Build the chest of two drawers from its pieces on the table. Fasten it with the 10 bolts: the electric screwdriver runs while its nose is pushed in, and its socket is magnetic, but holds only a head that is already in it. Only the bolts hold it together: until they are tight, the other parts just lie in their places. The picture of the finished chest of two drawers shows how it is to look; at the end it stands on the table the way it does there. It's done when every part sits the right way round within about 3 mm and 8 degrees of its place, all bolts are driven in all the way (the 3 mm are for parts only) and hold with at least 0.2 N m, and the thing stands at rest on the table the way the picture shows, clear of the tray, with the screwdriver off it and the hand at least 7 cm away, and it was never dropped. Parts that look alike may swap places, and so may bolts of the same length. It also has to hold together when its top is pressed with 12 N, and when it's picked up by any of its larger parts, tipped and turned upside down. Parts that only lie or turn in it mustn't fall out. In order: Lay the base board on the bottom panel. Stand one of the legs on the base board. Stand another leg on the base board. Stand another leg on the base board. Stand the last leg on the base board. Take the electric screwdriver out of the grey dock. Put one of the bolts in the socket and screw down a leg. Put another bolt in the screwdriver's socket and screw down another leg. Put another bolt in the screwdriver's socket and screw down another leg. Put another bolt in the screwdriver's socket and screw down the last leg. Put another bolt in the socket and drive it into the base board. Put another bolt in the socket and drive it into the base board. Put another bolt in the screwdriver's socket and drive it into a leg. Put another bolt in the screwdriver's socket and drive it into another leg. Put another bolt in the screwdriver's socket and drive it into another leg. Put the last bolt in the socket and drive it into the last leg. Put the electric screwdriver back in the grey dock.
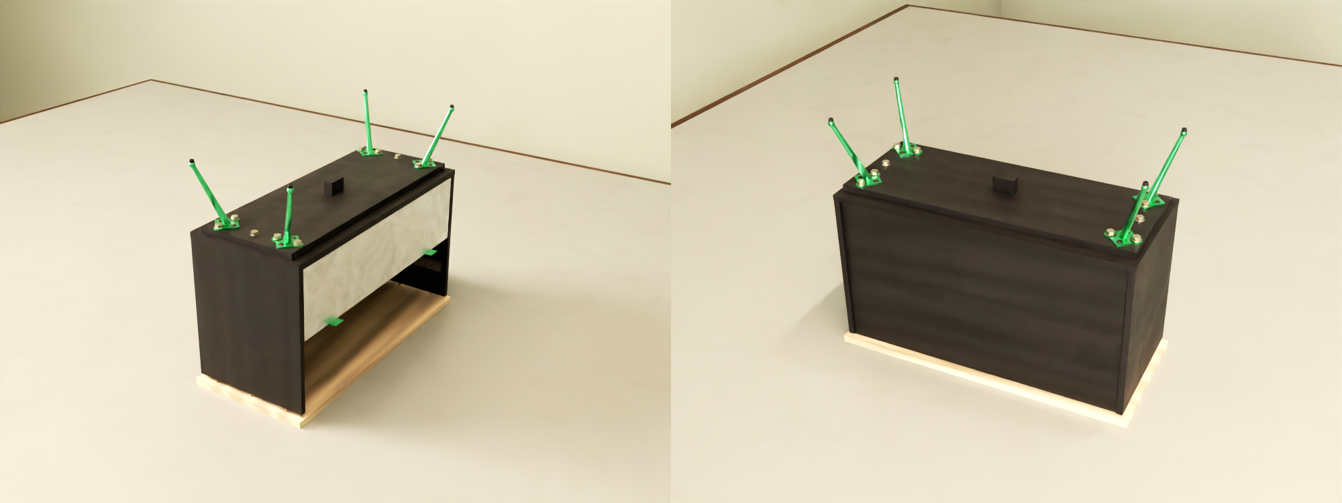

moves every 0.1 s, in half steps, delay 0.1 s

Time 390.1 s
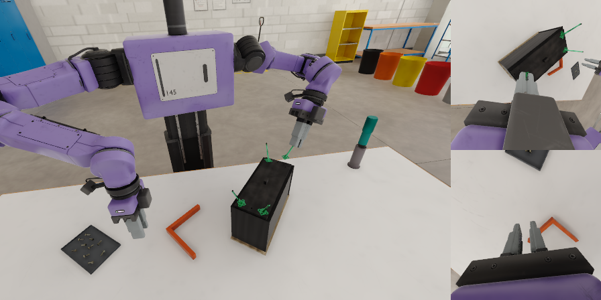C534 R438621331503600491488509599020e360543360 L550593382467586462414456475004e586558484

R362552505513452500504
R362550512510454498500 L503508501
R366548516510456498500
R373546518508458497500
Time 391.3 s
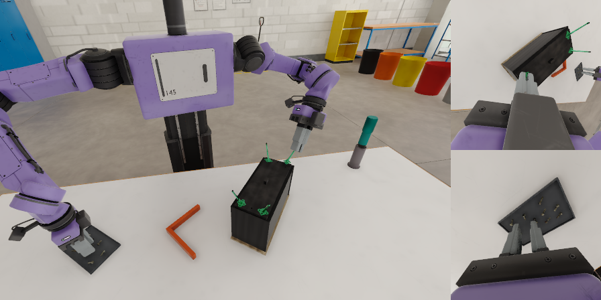C534 R397642334506600505443500582022e342544382 L551597383468586461413456475004e584561486

hold
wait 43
L498508501501500497500
L498514501
L496520501
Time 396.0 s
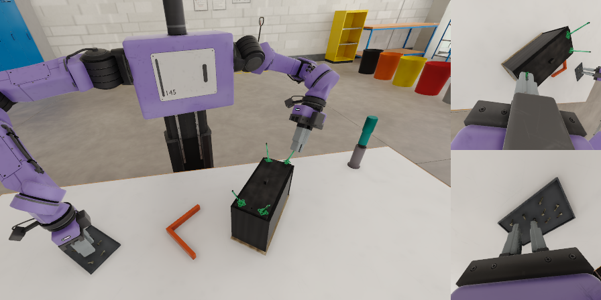C534 R397642334506600505443500582022e342544381 L551597383468586461413457475004e584561486

L498518501501500497500
L498514501
L501512502
hold
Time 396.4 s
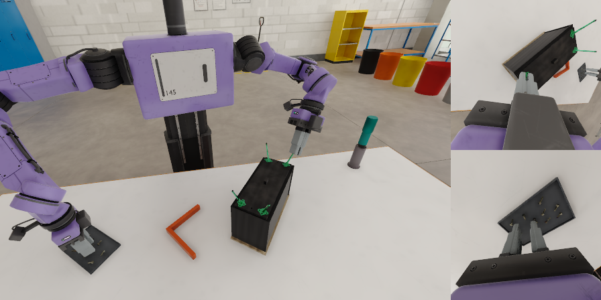C534 R397642334506600505443500582022e342544381 L551600383469587461413458475004e584560486

hold
hold
hold
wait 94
L500500500500500500514
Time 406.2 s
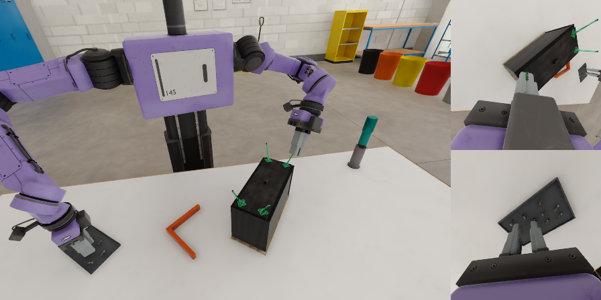C534 R397642334506600505443500582022e342544381 L551601383470587461413458475004e584561486

L500500500500500500505
hold
hold
hold
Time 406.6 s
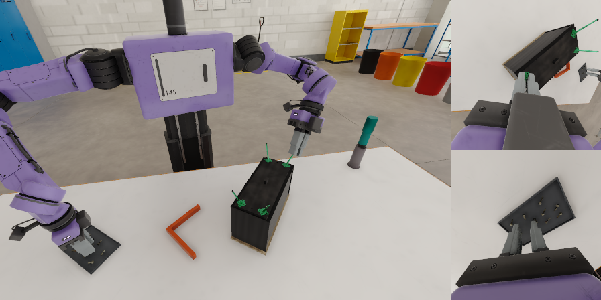C534 R397642334506600505443500582022e342544381 L551601383469587461413458475008e584561486

hold
L500500500500500500510
hold
hold
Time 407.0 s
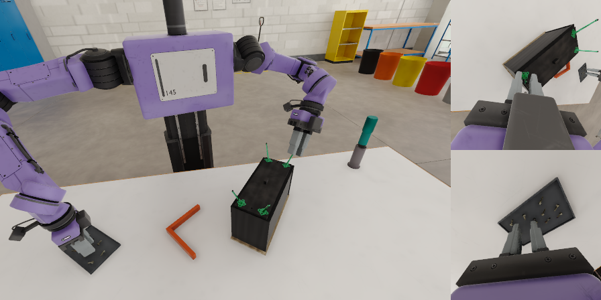C534 R397642334506600505443500582022e342544381 L551601383470587461413458475018e584561486

hold
L501490504
L509470514
L522452526502500499505
L538440535504498499500
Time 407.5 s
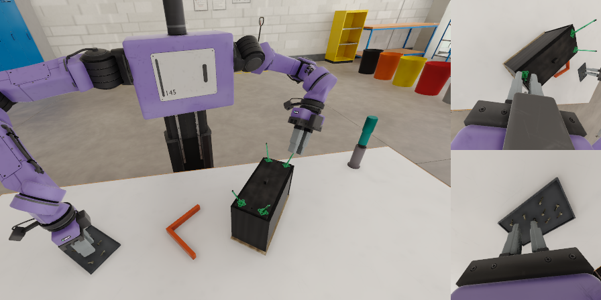C534 R397642334506600505443500582022e342544381 L552597384470587461413458475023e583562488

L563442545507496495503
L594454553512492493500e484508525
L619466559519488489506
L633476563523484487500
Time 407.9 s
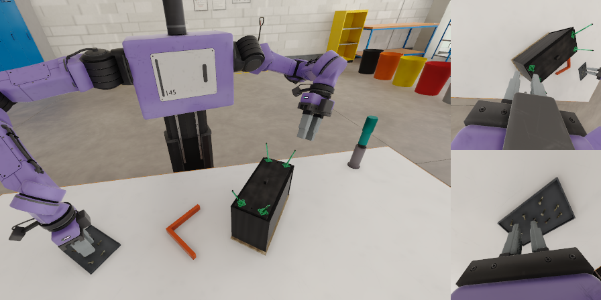C534 R397642334506600505443500582022e342544382 L564590392474590465412462470032e580563492

L640480564525484487506e498486513
L642480564525484487500
L643480566525484487506
L640478564525484487500
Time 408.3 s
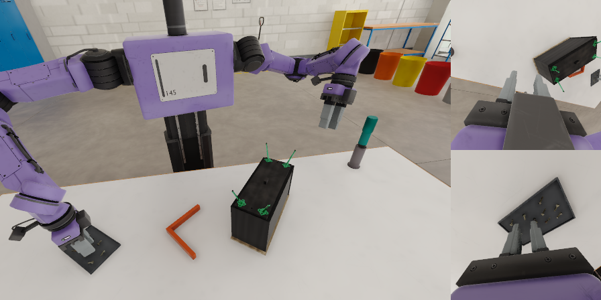C534 R397642334506600505443500582022e342544382 L583587400481594473413471460044e580562494

L639480567525484487506
L639482567525484487500e514474491
L639484567524484485506
L639482567524484485500
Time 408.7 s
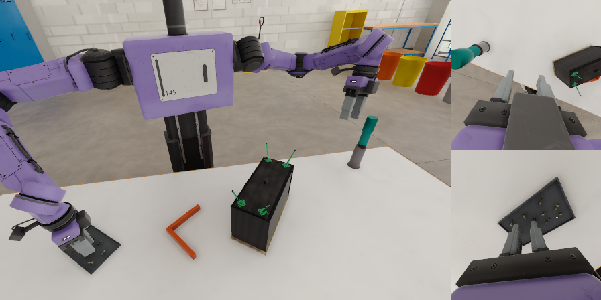C534 R397642334506600505443500582022e342544382 L604584411489598484416483449056e582557494

L637482568524484485505
L632482565523484487500
L614492557519486489500
L582514539514490491500
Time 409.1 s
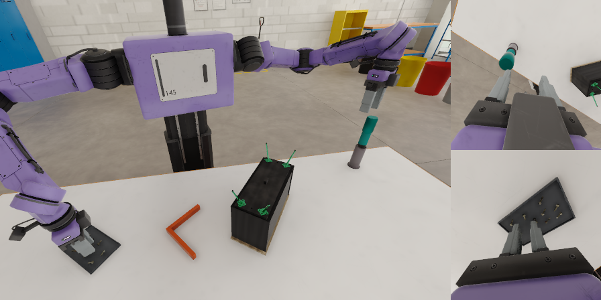C534 R397642334506600505443500582022e342544382 L625581421497600496419495441061e584552491

L549528523
L523526511505498496500
L510516505503500497504
hold
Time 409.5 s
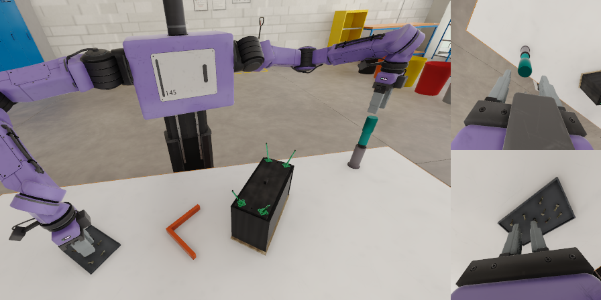C534 R397642334506600505443500582022e342544382 L634584424500600500421500438064e585551489

L500502500501500497497
L500500500
L500500500500500500500
hold
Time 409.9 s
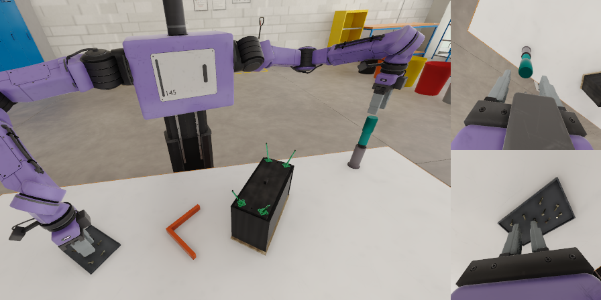C534 R397642334506600505443500582022e342544382 L634585424501600501421501438062e585551489

hold
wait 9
L498508501
L498526501
L499548503500500500496e493522505
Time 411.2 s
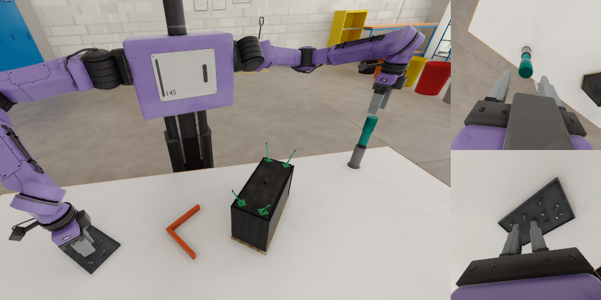C534 R397642334506600505443500582022e342544382 L634585424501600501421501438062e585551489

L499566503
L499576503500500500493
L500580500
L500578500500500500496
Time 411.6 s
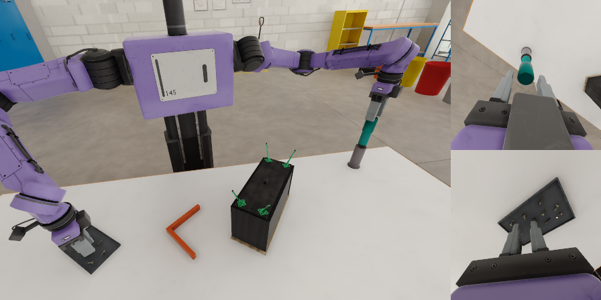C534 R397642334506600505443500582022e342544382 L634593425501600501421501438052e584554490

L501570497
L501554497
L499534498
hold
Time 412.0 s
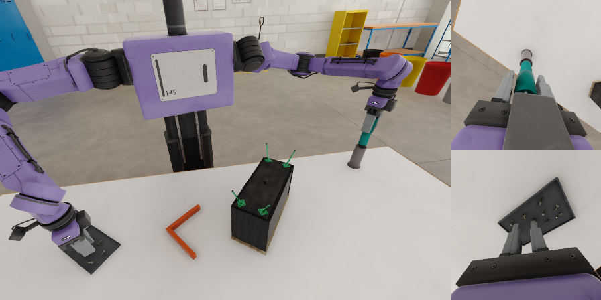C534 R397642334506600505443500582022e342544382 L634605425500600501421501438048e584556490

hold
hold
hold
L500500500500500500460
